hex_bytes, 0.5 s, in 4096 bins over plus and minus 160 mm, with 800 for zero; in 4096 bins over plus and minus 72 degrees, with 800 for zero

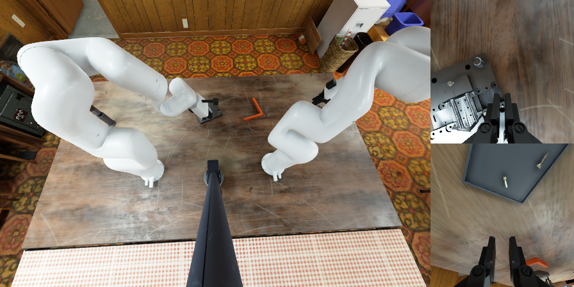R 604 696 546, -39 92 2, -32 -12 -94, 18. L -39 716 458, 48 88 2, 5 0 -100, 6. Camera 782, 0 93 36, 100 0 0

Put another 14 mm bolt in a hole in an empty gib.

A238A085C82283C680CC3800800800800800800FFF
